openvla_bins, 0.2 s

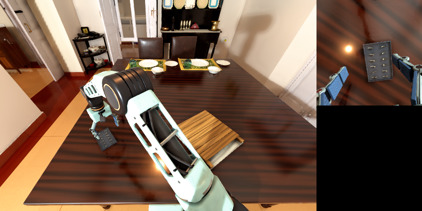R -300 147 736, 1 76 65, -68 48 -55, 114. Base. Camera 689, 0 -76 -66

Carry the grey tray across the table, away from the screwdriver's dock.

106 126 129 127 141 140 211 128 128 128
